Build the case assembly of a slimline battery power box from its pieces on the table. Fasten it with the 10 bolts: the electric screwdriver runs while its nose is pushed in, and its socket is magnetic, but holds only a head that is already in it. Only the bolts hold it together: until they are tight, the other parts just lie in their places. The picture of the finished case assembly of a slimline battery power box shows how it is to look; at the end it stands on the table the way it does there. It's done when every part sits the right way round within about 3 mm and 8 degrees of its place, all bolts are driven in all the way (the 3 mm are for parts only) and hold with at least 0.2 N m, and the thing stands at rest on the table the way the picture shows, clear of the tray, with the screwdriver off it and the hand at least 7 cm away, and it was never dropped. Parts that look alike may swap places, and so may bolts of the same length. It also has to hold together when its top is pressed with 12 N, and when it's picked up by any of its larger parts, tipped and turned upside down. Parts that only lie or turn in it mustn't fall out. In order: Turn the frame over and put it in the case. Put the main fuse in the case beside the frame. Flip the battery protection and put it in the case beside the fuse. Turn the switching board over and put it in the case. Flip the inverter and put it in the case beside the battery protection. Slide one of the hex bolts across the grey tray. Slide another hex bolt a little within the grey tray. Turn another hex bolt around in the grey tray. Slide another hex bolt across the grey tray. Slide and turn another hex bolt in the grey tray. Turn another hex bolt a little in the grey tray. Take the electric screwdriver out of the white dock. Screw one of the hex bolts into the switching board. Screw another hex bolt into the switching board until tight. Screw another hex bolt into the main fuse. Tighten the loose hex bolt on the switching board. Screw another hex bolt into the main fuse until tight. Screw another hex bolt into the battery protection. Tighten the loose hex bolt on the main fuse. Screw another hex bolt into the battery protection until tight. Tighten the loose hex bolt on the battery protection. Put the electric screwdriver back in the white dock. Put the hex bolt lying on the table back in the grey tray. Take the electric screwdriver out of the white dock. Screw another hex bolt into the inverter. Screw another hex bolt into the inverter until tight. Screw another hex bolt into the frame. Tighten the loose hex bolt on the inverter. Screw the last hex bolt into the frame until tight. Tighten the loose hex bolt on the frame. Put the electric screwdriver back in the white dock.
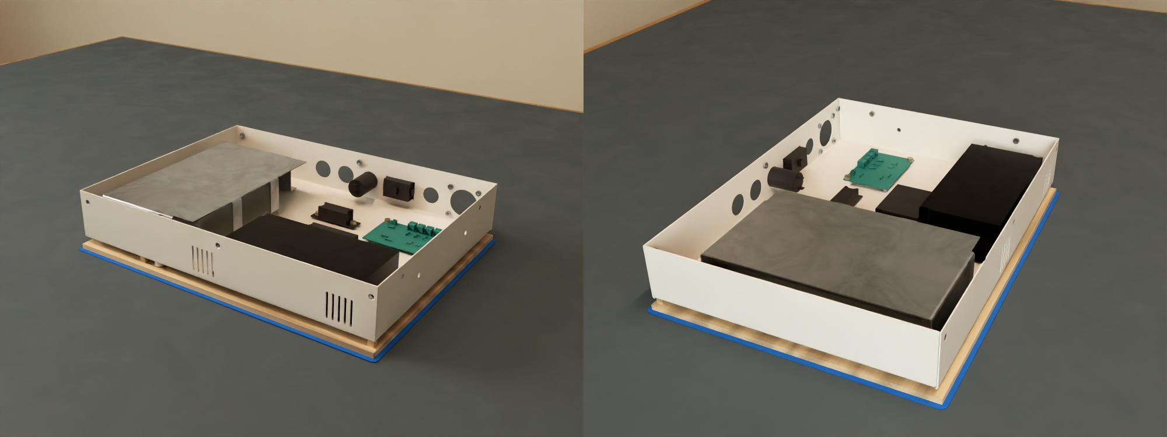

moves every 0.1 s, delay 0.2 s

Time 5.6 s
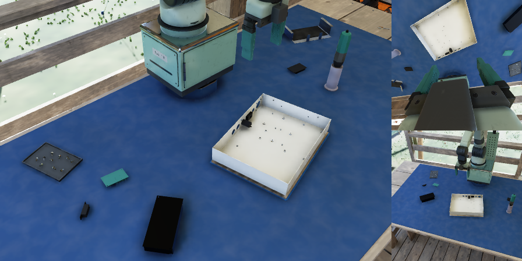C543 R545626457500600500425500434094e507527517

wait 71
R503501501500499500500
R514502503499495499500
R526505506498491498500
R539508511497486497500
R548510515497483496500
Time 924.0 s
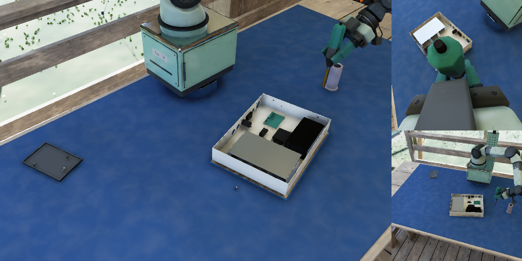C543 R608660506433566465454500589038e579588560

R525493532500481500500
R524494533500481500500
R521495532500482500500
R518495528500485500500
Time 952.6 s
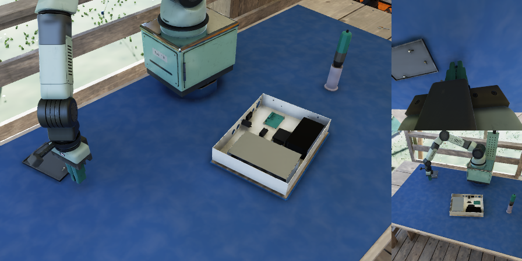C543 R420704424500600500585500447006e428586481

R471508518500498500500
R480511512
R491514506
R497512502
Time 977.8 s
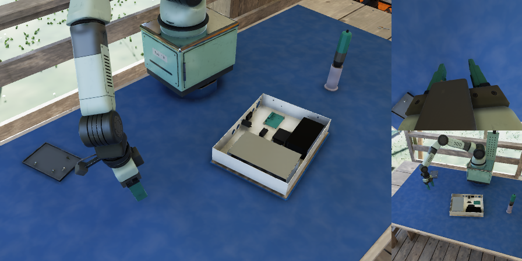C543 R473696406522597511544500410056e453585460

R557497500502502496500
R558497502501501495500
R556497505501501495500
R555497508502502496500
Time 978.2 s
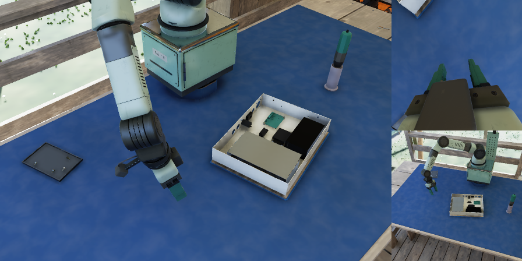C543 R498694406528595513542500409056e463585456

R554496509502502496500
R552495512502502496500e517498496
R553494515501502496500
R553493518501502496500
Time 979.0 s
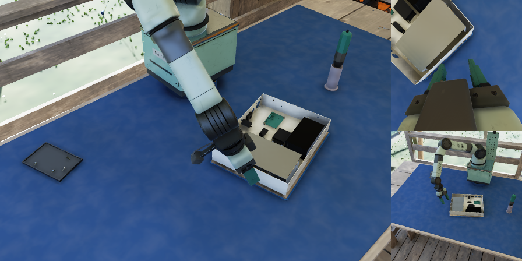C543 R544690417540590516537500407056e481582452

R548495529501502496500
R547495533502502495500
R543496534502502495500
R542496536501502496500
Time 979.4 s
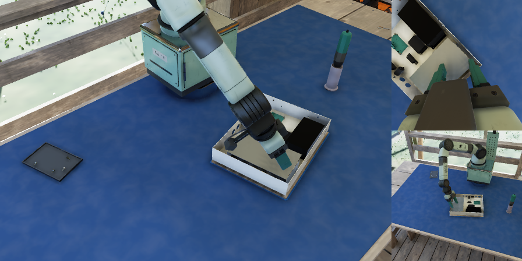C543 R565688429546587517535500406056e491579452

R540495537501502496500
R538494538501502496500
R538494542502502495500
R537494544502501495500
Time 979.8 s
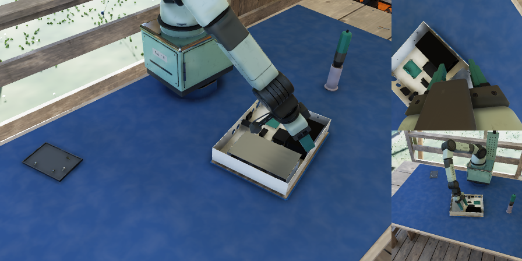C543 R582687445551584517532500405056e501577453

R534494545502501496500
R530494545501502496500
R529495548501502496500
R527495548501502496500
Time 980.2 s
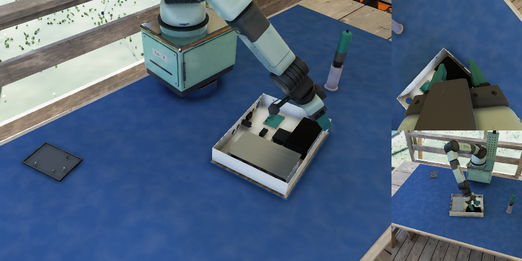C543 R598684463557580518529500404056e512575455

R525494551501502495500
R521494551501502495500
R520494553501501496500
R518495553501501496500e529503511
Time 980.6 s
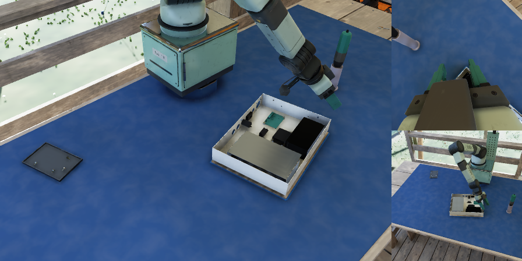C543 R609682484563576517526500404056e524574460

R514495552502502496500
R512495552502502495500
R510494555501502495500
R508494554501501496500
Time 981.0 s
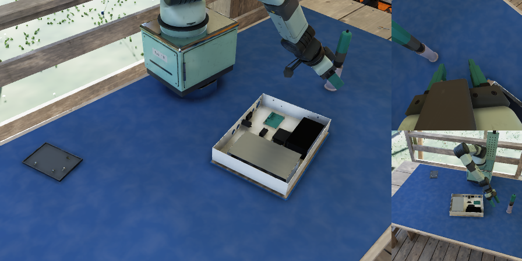C543 R616679507567572517524500403056e537575465

R507495550501501497500
R509497541501501497500
R513503526
R516507510e515512506
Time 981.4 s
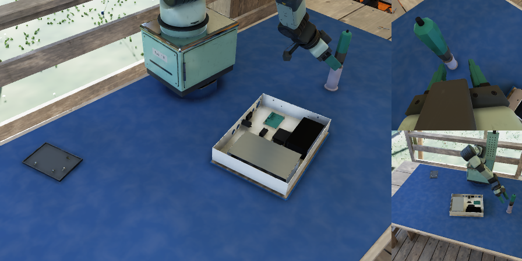C543 R619677529572568516522500402056e550577474

R511506502
hold
R500500500
hold
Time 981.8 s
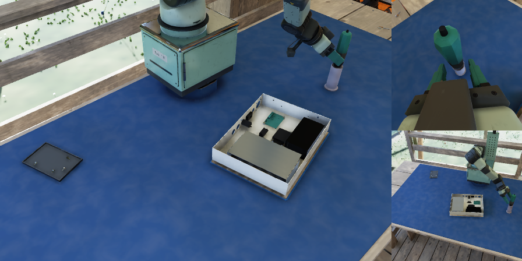C543 R624679533572567516522500402056e554580475

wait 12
R503501501
R508504502
R511506502
R512507502499500500500
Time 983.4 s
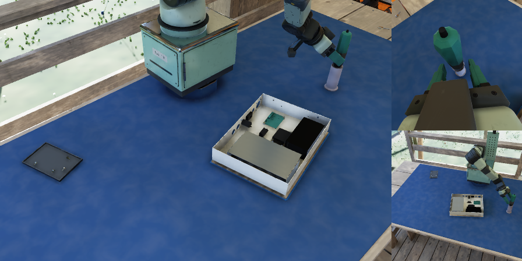C543 R626680533572567516522500402056e555581476

R511506502
R508504502
R505502501
R502501501
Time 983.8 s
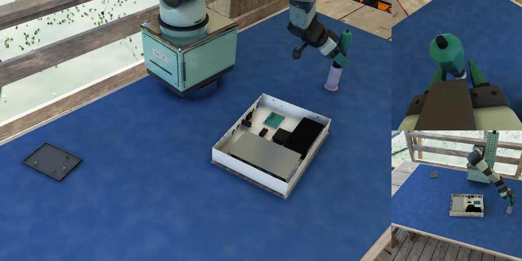C543 R630682534572567516522499402056e558583478

hold
R500500500500500500460
R500500500500500500460
R500500500500500500460
R500500500500500500460
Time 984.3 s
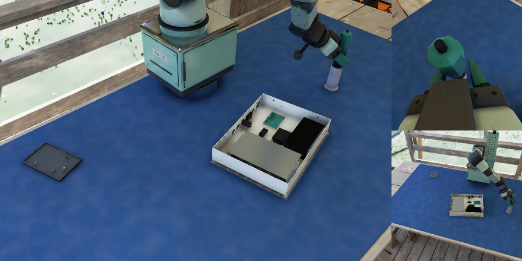C543 R631683535572567516522499402056e559583478

R500500500500500500461
hold
hold
R500497500
R500493500
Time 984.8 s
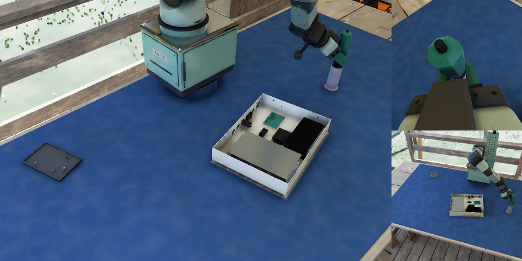C543 R631683535572567516522499402038e559583478

R501485500
R500481500
R500486500
R500494500
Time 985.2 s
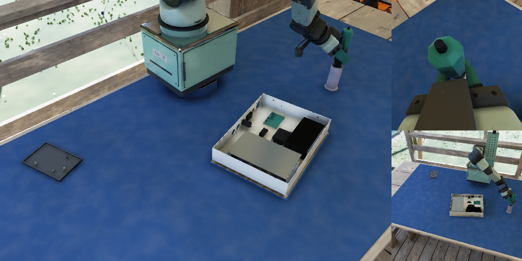C543 R631678535572567516522499402038e557578480

hold
hold
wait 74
R500497500
R501486500e494490501
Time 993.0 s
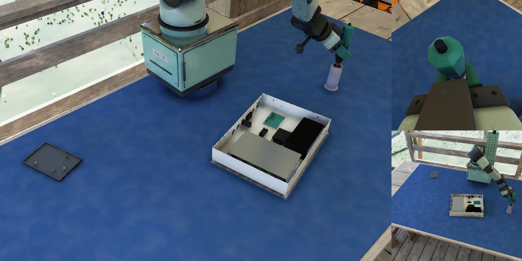C543 R631677535572567516522499402038e557577480

R501473500
R500460500
R499456496499500500500
R497471479493499500500
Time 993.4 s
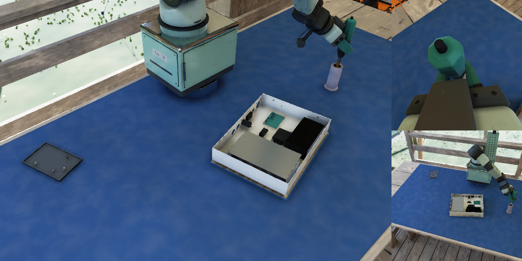C543 R631667535572567516522499402038e552568483

R494492460487498501500
R492502451485498501500
R490503448485498502500e487489499
R488503449485498502500
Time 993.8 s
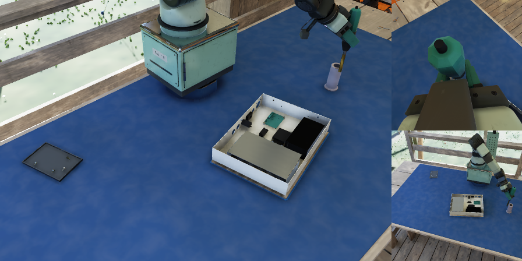C543 R629660521571570507524485404038e545556487

R486503450485499502500
R483505451486500502500
R480507451487500503500
R476508451487500503500e488499491
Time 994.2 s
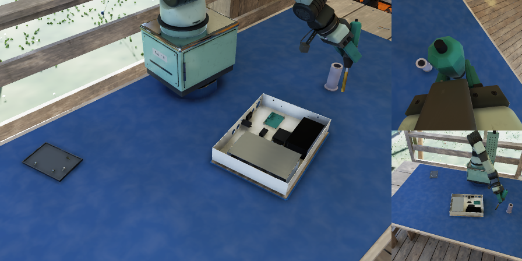C543 R623662499569572493527465410038e539553487

R474508453487500503500
R471509454488500503500
R468508455489500503500
R465509456490501503500
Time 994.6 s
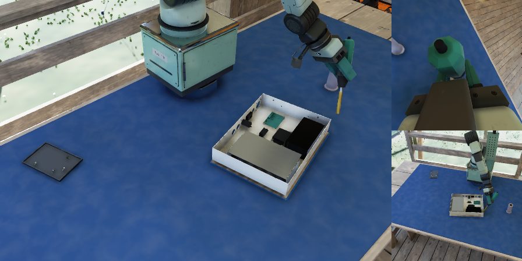C543 R612666479566573480529450418038e534552483

R464509458490501504500e484503487
R462508458490501504500
R461506460491501504500
R457507461491501504500
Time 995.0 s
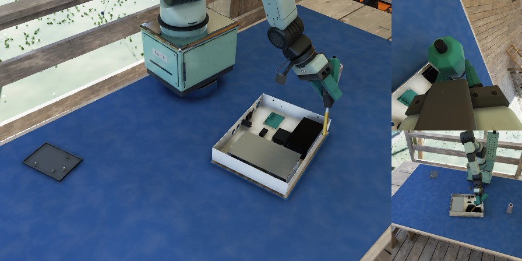C543 R597670461562572468532440426038e527553477

R455508464491501504500
R453508467492501504500e476505486
R452507469493501504500
R451507471494501504500
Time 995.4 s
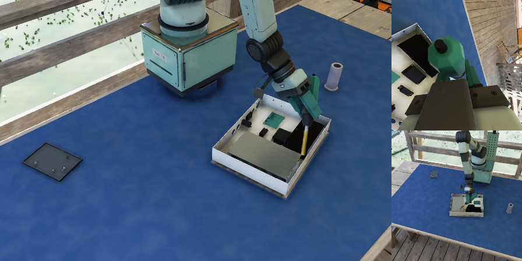C543 R578673445557571458535433434038e518555472

R450507473494502504500
R447507475494502505500e472505490
R448506478494501505500
R446506479495501505500
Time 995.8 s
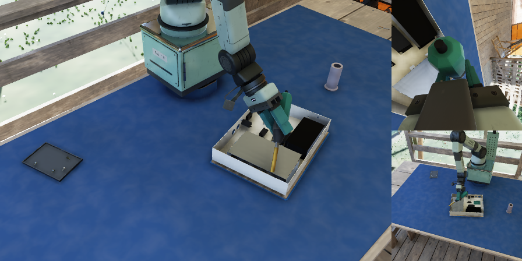C543 R557677433552570451538430440038e507556467

R447506482496501504500
R447506485496502505500
R447506487496502505500
R445506490496501505500e468505498
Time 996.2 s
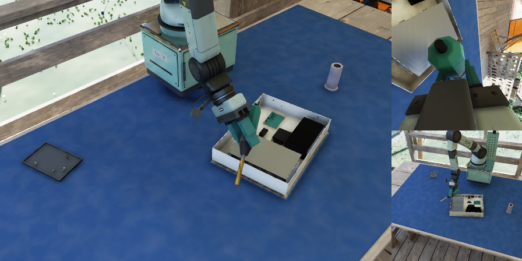C543 R534680426546570445542429444038e495558465

R443506493497501505500
R442505496498501505500
R444504498498501506500
R444505501498501506500
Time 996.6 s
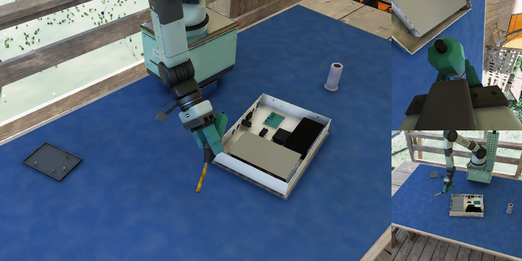C543 R510682422540570441546429447038e482560465

R445505503499501505500
R444504506499501506500e469503508
R444504509499501506500
R444504512500500506500
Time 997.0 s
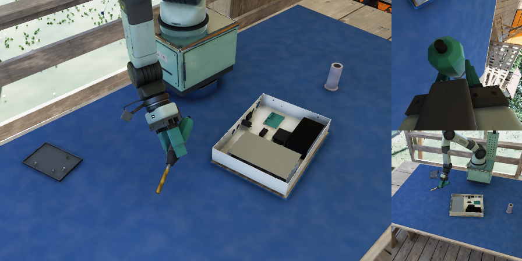C543 R487685423533572439552432448038e470561467

R444504514501500506500
R444503516501500506500
R447503517501500506500
R449503519501500507500
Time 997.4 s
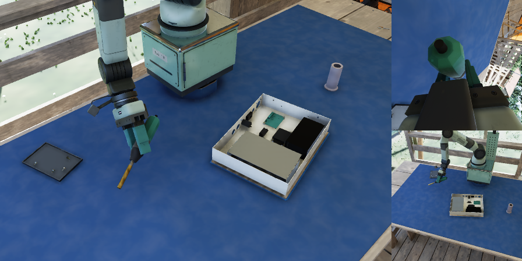C543 R463687429527575440558437448038e458562472

R450503522502500507500
R450503525502500507500
R453502526502500506500
R452502528503499507500
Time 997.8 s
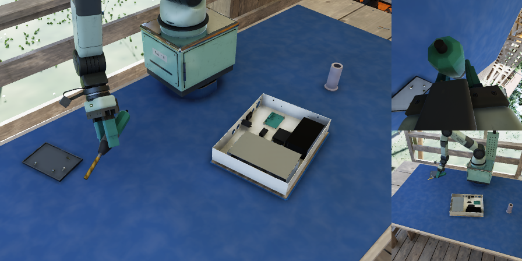C543 R441688438519579441564445447038e450563476

R451502531504499507500e480503515
R453502534504499507500
R456502535504499507500
R458505536505498507500
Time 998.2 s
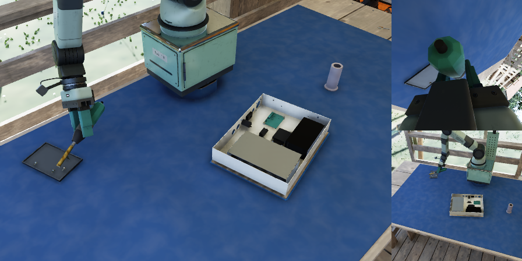C543 R421689451512583445570454445038e442564482

R462509532505498507500
R472518525505499506500
R484524516504499505500
R492523509503499504500
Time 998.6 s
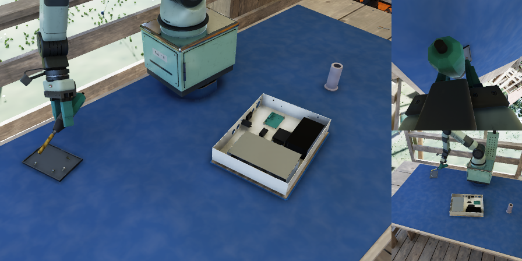C543 R406694464505587451575464444038e435568485

R497517503
R499508500
hold
hold
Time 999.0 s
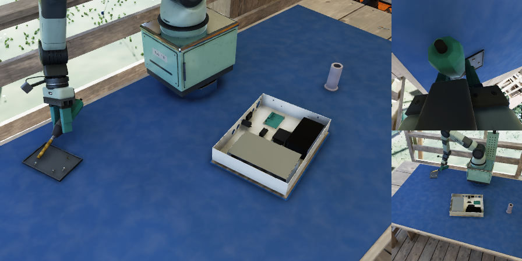C543 R403702467503589454577469444038e432575483

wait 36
R499500501500499500500
R496500501499496498500
R494501501499495496500
R495502500
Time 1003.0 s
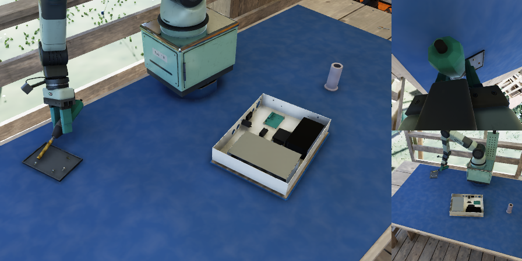C543 R403702467504588454577468445038e431576484

R498502498
R499501497
R499500497
R498500496
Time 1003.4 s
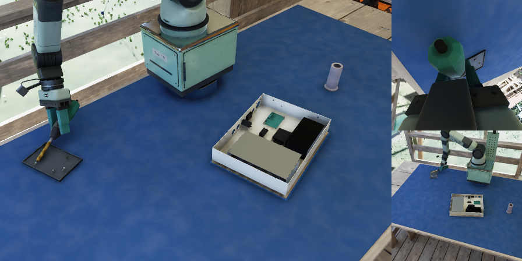C543 R401703466508588453578465448038e430577484

R498500494
R498500495
R499499497
R499499499
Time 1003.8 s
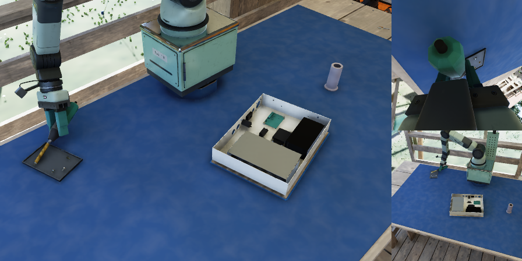C543 R400703464508588453578465449038e430578483

hold
R500499501
R502498504
R504496508
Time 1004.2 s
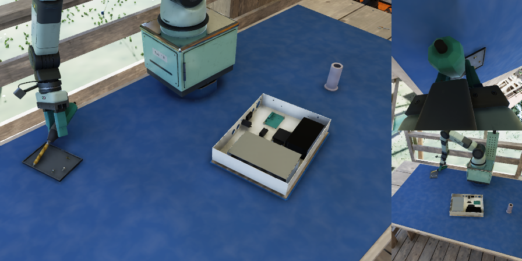C543 R400703464508588453578465449038e430578483

R504494509
hold
hold
hold
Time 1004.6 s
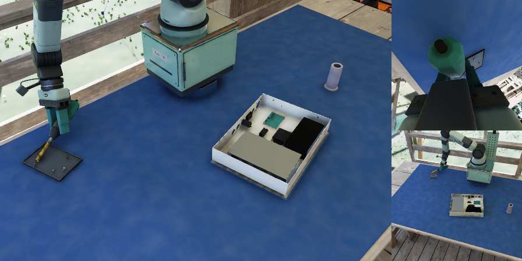C543 R402702467508588453578465448038e430576484

hold
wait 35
R500499500499500498500
R500499499497502494500
R500500498496504490500
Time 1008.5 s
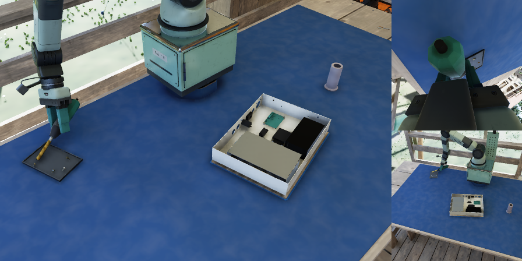C543 R402702467509588453578464449038e430576484

R500500498495505489500
R500500498495504491500
R499501497497502495500
R499502496
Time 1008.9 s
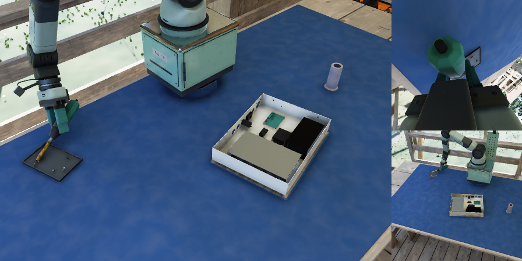C543 R402702466518582446569451447038e426580487

R499501497
R498500497
R498500497
R498500497
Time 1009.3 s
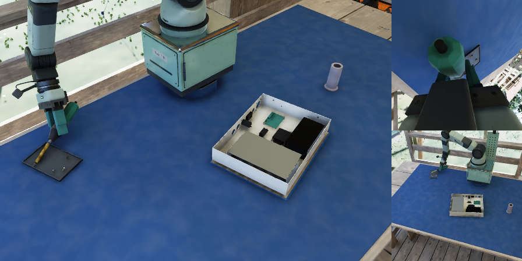C543 R401703464519582445568449447038e425582487

hold
R500499500
R502499502
R503497505
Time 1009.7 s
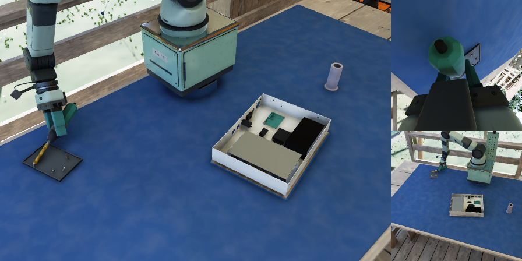C543 R401703463518581445568449447038e425582487

R504494508
R504493508
hold
hold
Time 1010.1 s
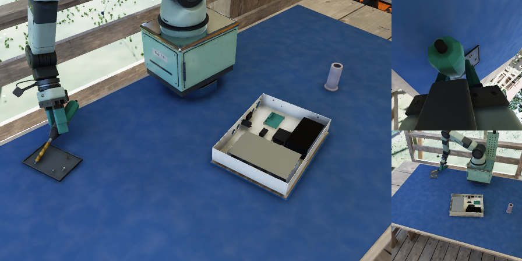C543 R402701466518582445568449447038e426580488

R500499500
hold
hold
hold
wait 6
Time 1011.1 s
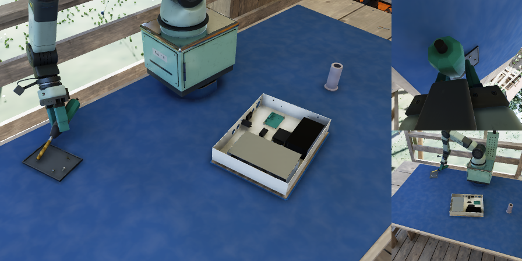C543 R402701466519582445568449447038e426580488

hold
hold
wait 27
R500496500
R502487499502500499500
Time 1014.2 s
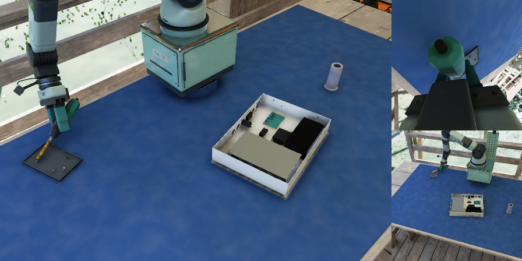C543 R402701466519582445568449447038e426580488

R505475496503501499500
R509463492505501498500
R515456487506502497500
R523460481507502496500
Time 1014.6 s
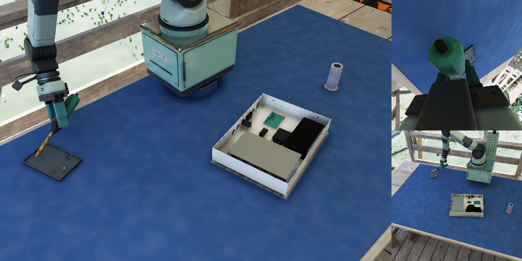C543 R404692464519584449567450444038e432571487

R532466475508502495500
R538477472508502495500
R541485469508503496500
R543491469507503496500
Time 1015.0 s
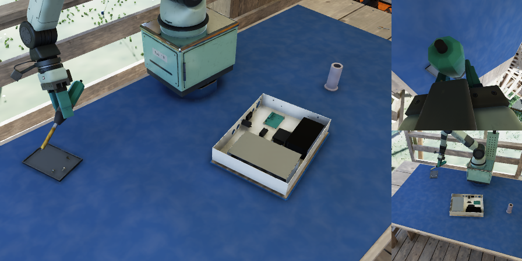C543 R417677454523587457561453437038e449558482

R544493469507502496500
R546493471507502495500
R547492473507502495500
R549491475507502495500
